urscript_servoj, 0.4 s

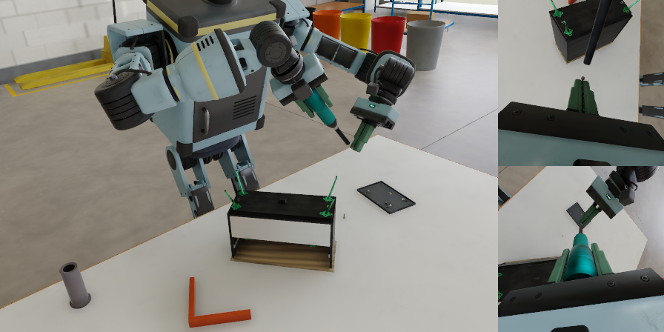R joints 107 34 -73 97 -74 71 -82, 500 -35 366, 3 62 -79, 57 63 52, 36. L joints 74 38 -52 98 -89 77 -42, 502 103 218, 0 -64 -77, -100 1 0, 2. Torso joints 466. Base. Camera 1143 -685 716, -72 50 -48, 60 80 -7
servoj([1.8610, 0.5888, -1.2666, 1.6950, -1.2929, 1.2433, -1.4226]) # right
rq_move(171) # right
servoj([1.2893, 0.6576, -0.9083, 1.7065, -1.5508, 1.3399, -0.7404]) # left
rq_move(251) # left
set_torso([0.466])
set_base([0.000, 0.000, 0.0000])

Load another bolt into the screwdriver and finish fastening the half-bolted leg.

servoj([1.8523, 0.5796, -1.2950, 1.6975, -1.2922, 1.1997, -1.4331]) # right
rq_move(255) # right
servoj([1.2883, 0.6569, -0.9096, 1.7058, -1.5523, 1.3392, -0.7435]) # left
rq_move(255) # left
